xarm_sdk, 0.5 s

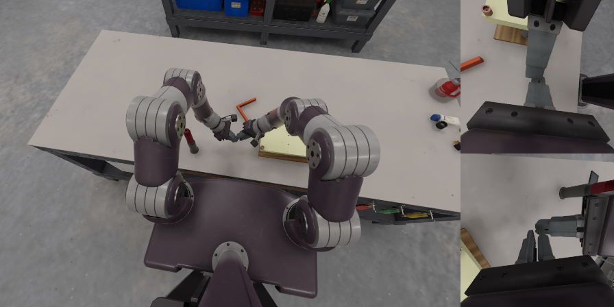R 443 32 125, -1 59 -81, 0 81 59, 10. L 433 59 111, 0 -58 -82, -100 0 1, 2. Base. Camera 2 10 937, 39 6 -92, 16 -99 0
right.set_servo_cartesian([443.0, 31.8, 125.5, 144.2, -0.3, -179.5])
right.set_gripper_position(90)
left.set_servo_cartesian([433.4, 59.4, 111.1, 179.6, -35.4, -89.7])
left.set_gripper_position(15)
base.move(0.0, 0.0, 0.0)

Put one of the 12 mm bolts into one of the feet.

right.set_servo_cartesian([443.4, 31.8, 126.1, 144.2, -0.2, -179.5])
right.set_gripper_position(0)
left.set_servo_cartesian([433.3, 59.5, 111.1, 179.6, -35.4, -89.7])
left.set_gripper_position(150)
